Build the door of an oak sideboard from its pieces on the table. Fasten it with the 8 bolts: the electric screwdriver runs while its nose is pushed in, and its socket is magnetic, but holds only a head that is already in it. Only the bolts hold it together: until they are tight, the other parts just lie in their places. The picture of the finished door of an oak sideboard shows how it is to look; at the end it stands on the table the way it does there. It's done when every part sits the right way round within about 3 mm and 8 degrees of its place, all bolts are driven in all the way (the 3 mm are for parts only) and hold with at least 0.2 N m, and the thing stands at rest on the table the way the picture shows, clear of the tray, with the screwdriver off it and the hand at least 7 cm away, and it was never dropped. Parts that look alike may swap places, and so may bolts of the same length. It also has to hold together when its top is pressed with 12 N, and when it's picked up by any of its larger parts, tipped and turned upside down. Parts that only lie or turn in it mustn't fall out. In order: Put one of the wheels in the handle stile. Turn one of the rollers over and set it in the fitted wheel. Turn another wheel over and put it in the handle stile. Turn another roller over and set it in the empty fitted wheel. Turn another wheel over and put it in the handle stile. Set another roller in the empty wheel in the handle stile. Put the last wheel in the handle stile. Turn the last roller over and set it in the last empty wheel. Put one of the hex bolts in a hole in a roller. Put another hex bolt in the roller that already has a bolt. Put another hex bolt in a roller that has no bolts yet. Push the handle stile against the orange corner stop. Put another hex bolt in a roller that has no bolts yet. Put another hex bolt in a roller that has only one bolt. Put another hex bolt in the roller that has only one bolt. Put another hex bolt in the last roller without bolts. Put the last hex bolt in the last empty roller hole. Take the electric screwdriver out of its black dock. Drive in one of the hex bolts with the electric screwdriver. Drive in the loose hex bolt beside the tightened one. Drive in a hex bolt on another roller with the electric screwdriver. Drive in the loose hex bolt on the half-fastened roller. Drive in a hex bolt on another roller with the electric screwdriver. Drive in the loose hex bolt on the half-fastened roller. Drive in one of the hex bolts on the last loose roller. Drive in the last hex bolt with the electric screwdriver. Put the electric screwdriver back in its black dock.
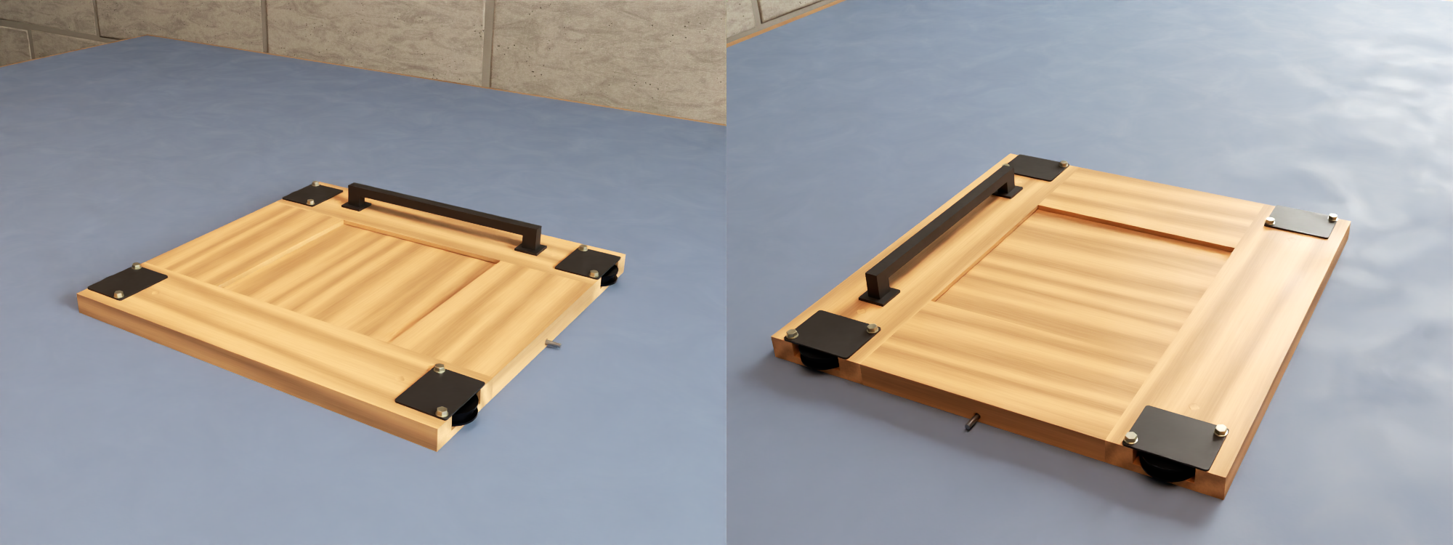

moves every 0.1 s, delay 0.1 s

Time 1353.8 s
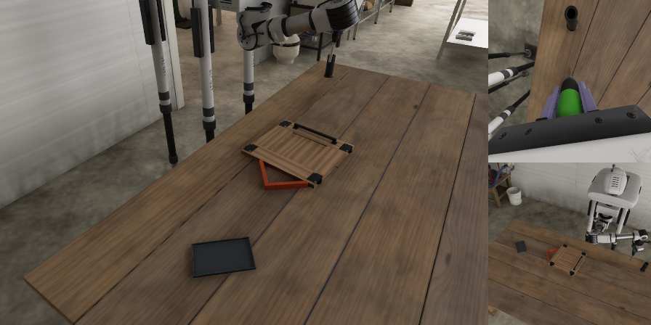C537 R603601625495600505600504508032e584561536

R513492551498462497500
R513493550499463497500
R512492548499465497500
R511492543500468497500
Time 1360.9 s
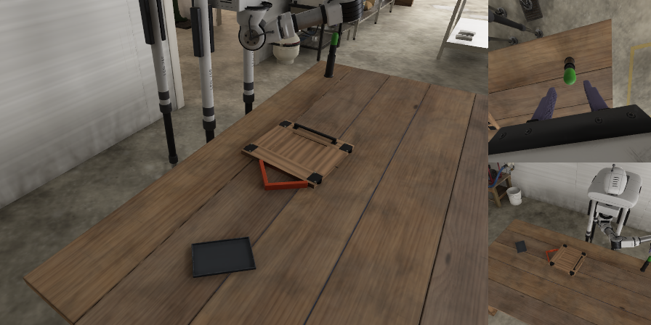C537 R612602659500600500556500583052e597565573

hold
hold
hold
R500500500
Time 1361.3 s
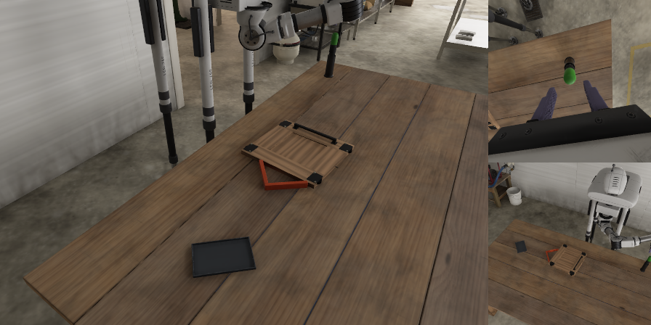C537 R612602659500600500556500583052e597565573

hold
hold
hold
hold
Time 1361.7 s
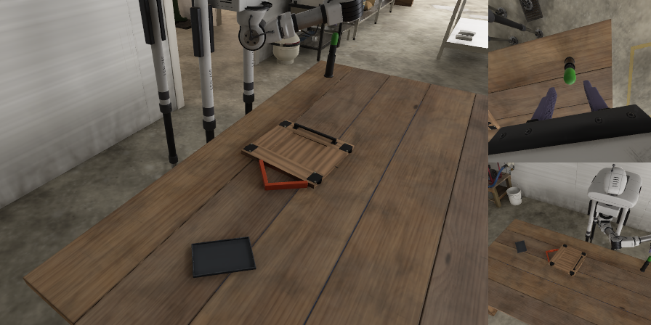C537 R612602659500600500556500583052e597565573

done
